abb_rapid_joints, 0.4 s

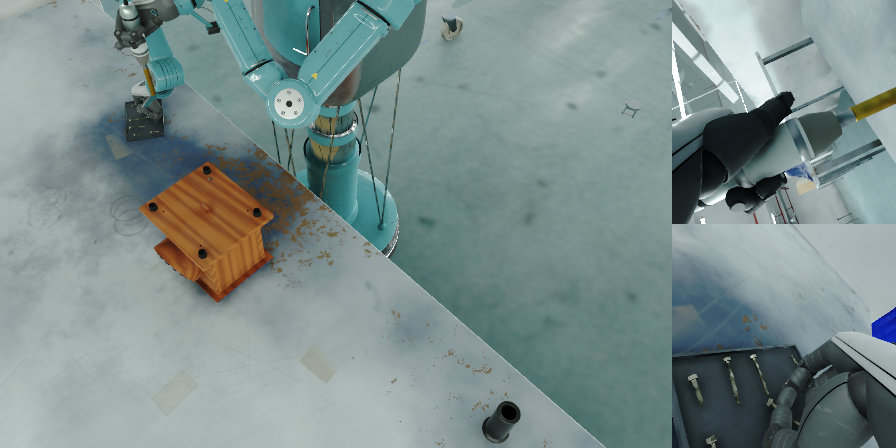R joints 73 30 -117 93 52 -93 166, 401 -266 4, 1 -3 -100, 9 -100 3, 0, tips 18 40 105, 20 52 107, 6 45 63. L joints 55 -1 -64 117 -20 -95 -21, 497 -31 381, 83 44 -34, -49 87 -8, 0, tips 65 -96 79, 21 -31 76, 5 -31 65. Torso joints 346. Base. Camera 798 879 1042, -40 -43 -80, -74 67 1
T_ROB_R: MoveAbsJ [72.6,29.6,-117.3,93.3,52.0,-92.9,165.6], vmax, fine, tool0;
T_ROB_R: g_MoveTo 0.0;
T_ROB_R: Set_thumb [18.3,40.4,105.2];
T_ROB_R: Set_index [20.1,52.5,106.9];
T_ROB_R: Set_middle [6.3,44.8,62.8];
T_ROB_L: MoveAbsJ [54.9,-0.7,-64.0,117.1,-20.2,-95.4,-20.5], vmax, fine, tool0;
T_ROB_L: g_MoveTo 0.0;
T_ROB_L: Set_thumb [65.3,-95.8,78.9];
T_ROB_L: Set_index [21.1,-31.2,75.7];
T_ROB_L: Set_middle [5.3,-31.2,64.6];
Set_torso [345.6];
Set_base [0.0,0.0,0.0];

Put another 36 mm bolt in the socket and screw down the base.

T_ROB_R: Set_thumb [18.3,46.4,102.2];
T_ROB_R: Set_index [20.6,47.0,103.8];
T_ROB_R: Set_middle [6.3,44.9,62.7];
T_ROB_L: Set_thumb [64.5,-95.8,79.3];
T_ROB_L: Set_index [21.6,-31.6,68.7];
T_ROB_L: Set_middle [5.6,-34.5,57.8];
Set_base [0.0,0.2,0.0];
